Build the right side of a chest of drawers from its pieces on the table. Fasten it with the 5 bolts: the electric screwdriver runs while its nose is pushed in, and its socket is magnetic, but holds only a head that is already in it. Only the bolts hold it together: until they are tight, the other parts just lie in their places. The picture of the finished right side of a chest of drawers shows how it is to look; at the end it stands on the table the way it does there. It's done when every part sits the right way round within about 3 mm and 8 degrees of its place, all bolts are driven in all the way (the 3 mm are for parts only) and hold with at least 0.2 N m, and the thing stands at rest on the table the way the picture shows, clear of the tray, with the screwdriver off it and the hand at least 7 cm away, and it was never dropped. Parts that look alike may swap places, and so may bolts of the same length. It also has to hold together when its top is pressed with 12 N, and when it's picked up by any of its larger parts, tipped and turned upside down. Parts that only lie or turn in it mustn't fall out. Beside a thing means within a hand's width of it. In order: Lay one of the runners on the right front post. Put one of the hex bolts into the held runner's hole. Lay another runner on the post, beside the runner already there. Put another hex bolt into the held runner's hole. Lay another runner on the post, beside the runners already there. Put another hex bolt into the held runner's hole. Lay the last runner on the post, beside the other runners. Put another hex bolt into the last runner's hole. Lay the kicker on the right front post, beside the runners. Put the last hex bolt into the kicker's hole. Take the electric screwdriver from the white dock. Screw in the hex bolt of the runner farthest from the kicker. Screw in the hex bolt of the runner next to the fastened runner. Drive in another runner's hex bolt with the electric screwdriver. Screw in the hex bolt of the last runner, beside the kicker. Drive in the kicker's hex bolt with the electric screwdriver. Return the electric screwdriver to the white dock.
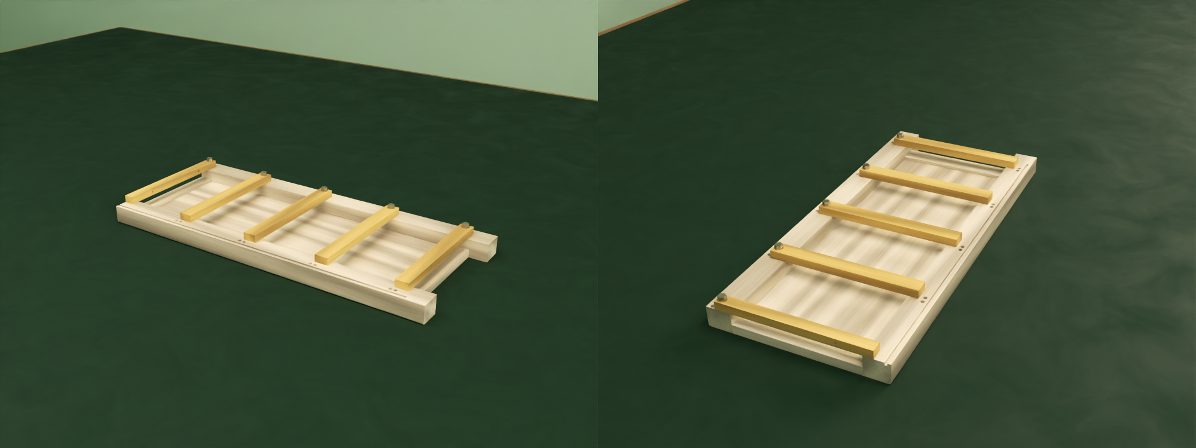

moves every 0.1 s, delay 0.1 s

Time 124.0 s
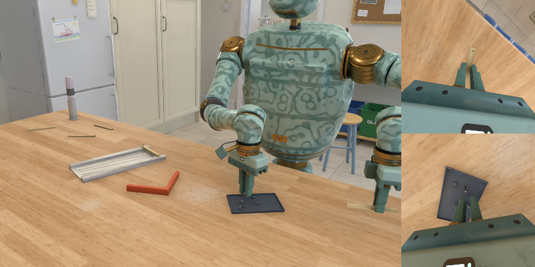C520 R532626472500600501440499580012e511583540 L611617439500600500475500403011e677555468

R497506496499505500500
R497508497500505500500
R498508498500503500500
R500506499500502500500
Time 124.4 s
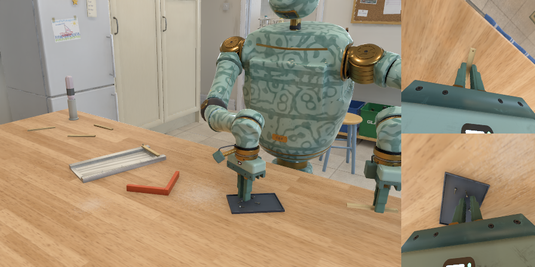C520 R531629470500600501445500584012e512583539 L611617439500600500475500403011e677555468

R500504500
R500503500
R500502500
R501502500
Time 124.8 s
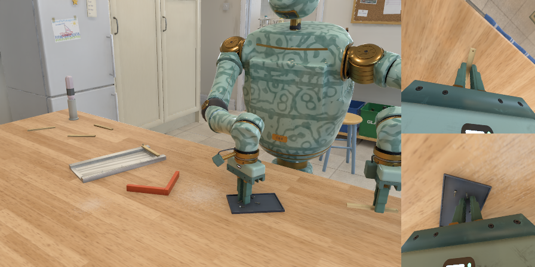C520 R531631470500600501446499584012e512583539 L611617439500600500475500403011e677555468

hold
R500502501
R500502501500500500489
hold
R500502501
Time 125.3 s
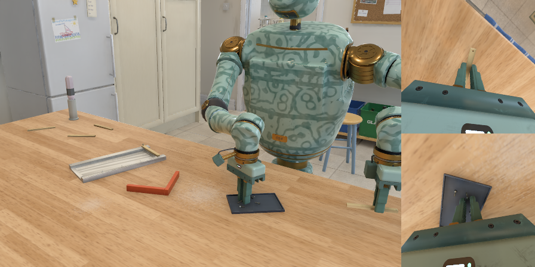C520 R531631470500600500446500584006e512583540 L611617439500600500475500403011e677555468

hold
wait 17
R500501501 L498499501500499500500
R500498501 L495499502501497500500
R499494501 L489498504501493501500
